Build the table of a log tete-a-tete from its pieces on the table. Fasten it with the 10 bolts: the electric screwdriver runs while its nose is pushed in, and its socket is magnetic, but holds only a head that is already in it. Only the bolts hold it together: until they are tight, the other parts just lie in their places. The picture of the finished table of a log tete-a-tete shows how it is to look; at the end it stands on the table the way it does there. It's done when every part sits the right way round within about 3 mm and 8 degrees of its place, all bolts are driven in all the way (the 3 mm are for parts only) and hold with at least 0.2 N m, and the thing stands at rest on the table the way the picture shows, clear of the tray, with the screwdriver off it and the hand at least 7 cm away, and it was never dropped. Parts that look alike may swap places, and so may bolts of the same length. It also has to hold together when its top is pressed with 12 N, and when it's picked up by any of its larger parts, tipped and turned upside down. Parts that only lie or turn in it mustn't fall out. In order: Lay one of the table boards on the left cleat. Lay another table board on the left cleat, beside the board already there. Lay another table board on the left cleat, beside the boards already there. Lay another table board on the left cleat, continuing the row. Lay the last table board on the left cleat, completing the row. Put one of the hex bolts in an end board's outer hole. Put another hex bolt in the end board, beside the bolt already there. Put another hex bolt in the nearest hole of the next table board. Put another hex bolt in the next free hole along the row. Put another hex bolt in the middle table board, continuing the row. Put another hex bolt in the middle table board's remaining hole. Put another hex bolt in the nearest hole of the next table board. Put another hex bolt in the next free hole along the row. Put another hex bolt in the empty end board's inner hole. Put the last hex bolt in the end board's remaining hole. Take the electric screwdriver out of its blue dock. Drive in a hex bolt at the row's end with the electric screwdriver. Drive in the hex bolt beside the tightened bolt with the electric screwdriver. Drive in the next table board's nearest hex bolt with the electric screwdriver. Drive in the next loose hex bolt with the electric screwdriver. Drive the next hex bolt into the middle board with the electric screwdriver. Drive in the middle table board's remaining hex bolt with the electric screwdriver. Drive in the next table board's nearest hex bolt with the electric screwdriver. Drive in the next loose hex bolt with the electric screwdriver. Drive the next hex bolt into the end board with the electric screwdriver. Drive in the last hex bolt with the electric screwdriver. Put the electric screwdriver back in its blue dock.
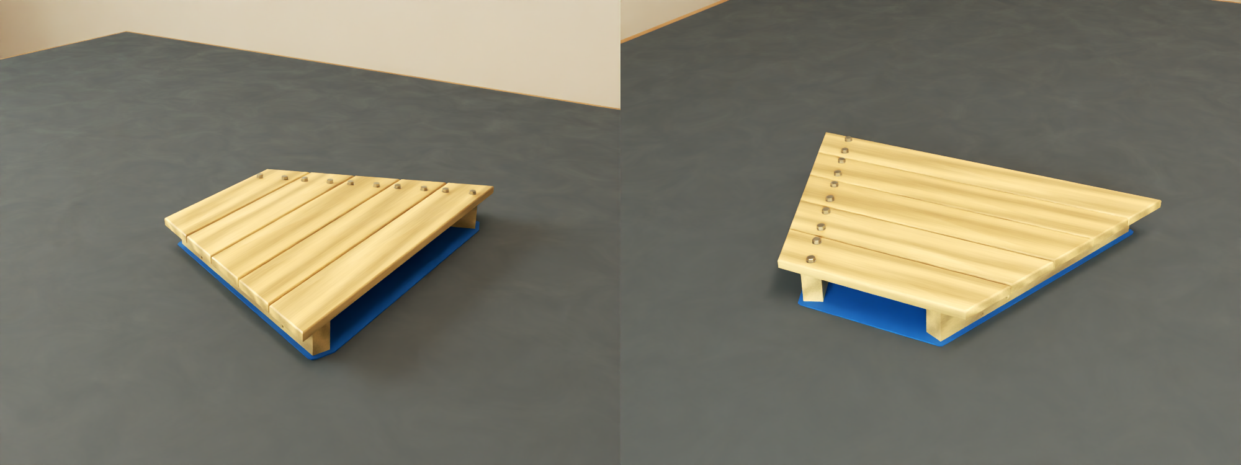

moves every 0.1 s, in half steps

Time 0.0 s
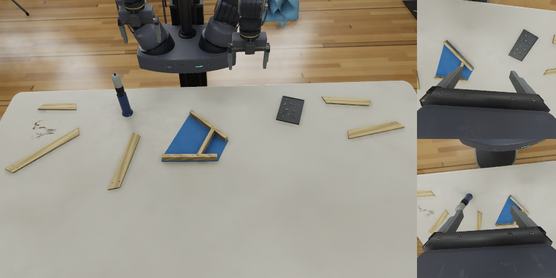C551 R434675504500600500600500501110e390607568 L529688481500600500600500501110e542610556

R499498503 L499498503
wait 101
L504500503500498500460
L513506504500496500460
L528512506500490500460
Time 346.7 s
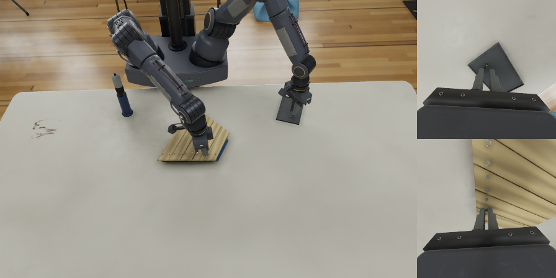C551 R490745429515599501490501599006e430655479 L579748482500600500449500586012e541626509

hold
L496498502500502500500
L493502499500508500500
L489506496500514500500
L486512494500520500500
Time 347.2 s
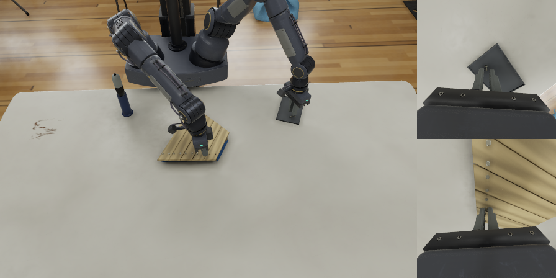C551 R490745429515599501490501599006e430655479 L578748481500600500454500589012e541626509

L483514493500524500500
L486512494500520500500
L491506496500514500500
L496502500
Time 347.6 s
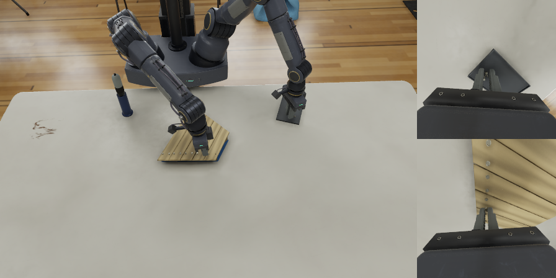C551 R490745429515599501490501599006e430655479 L576751480500600500467500595012e542627508

hold
hold
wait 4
L498500501
L498504501
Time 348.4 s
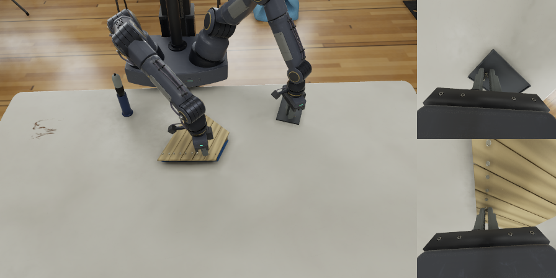C551 R490745429515599501490501599006e430655479 L576752480500600500468500595012e542628508

L498508501
L498506501
L499504503
L499504503
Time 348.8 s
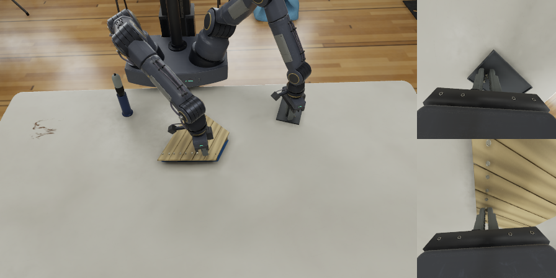C551 R490745429515599501490501599006e430655479 L576753480500600500468500595012e542629507

hold
L498502501
L498502501
L498502501
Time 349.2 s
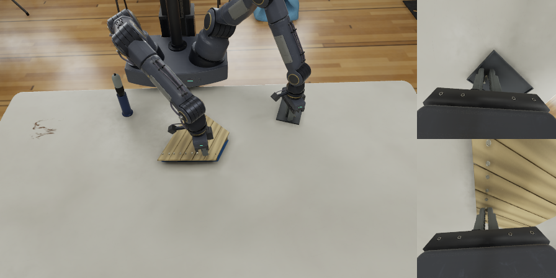C551 R490745429515599501490501599006e430655479 L576754480500600500468500595012e543629506

L498502501
L498498501
hold
L499498503
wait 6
L498498501500500500488
hold
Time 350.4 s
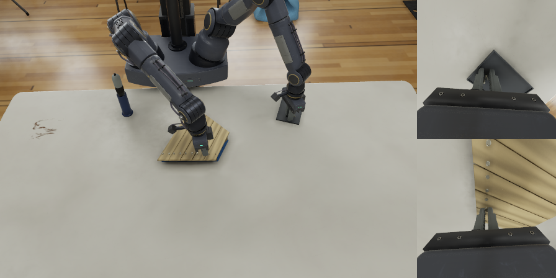C551 R490745429515599501490501599006e430655479 L576754480500600500468500595012e543629506

hold
hold
hold
hold
L499496503
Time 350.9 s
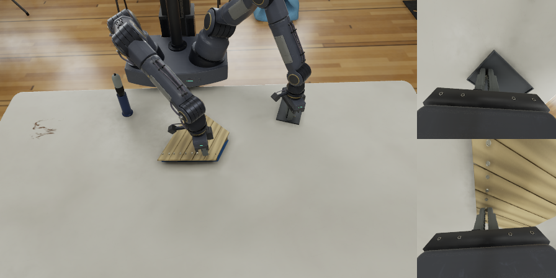C551 R490745429515599501490501599006e430655479 L576754480500600500468499595006e543629506

L499494503
L498490505
L496488509
L494488514
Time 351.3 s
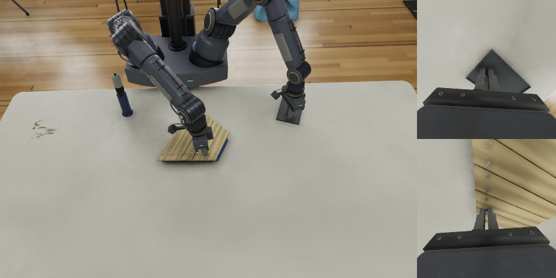C551 R490745429515599501490501599006e430655479 L575753481500600500468500595006e542628507

L494494519
L495500521
L496506515
L497508508
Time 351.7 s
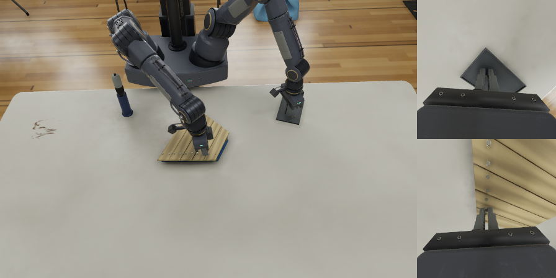C551 R490745429515599501490501599006e430655479 L575753484500600500468500595006e543627509

L497506504
L497504504499500498514
L498502501499500498504
L498498501
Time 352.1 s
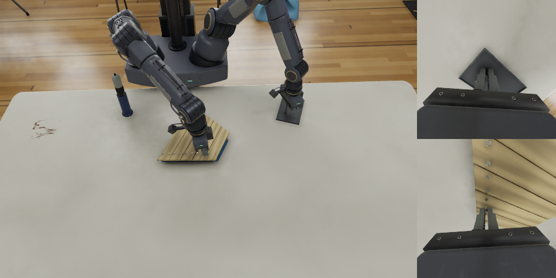C551 R490745429515599500490501599006e430655479 L575754484500600500468500595006e543628508

hold
hold
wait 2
L501496502
L504496504
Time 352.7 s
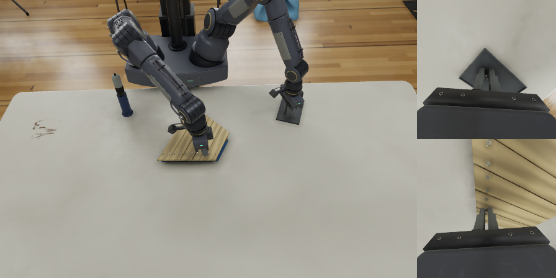C551 R490745429515599501490501599006e430655479 L575754484500600500468500595010e543627509

L513496507
L517496507
L517498507
L513500507
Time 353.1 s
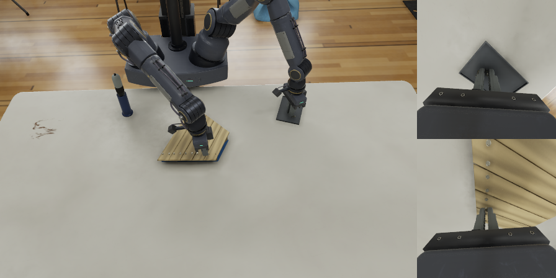C551 R490745429515599501490501599006e430655479 L578754486500600500468500595010e545628509

L506502504
hold
L499500503
hold
hold
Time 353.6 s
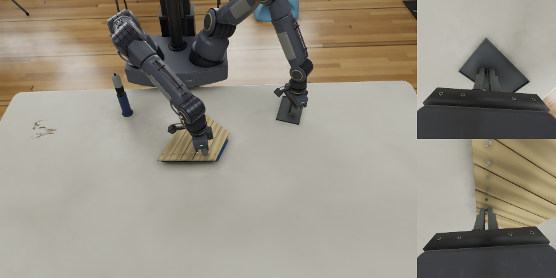C551 R490745429515599501490501599006e430655479 L579754486500600500468500595009e545628509

hold
hold
R498498501500500500515 L499500503500500500490
R498498501500500500504
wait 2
L498500501
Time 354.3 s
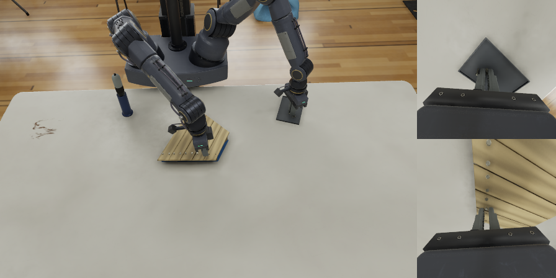C551 R490745429515599501490501599010e430656479 L579754486500600500468500595006e546629509

hold
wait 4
L498498501
R499496503 L498490501
R497492504 L498480501
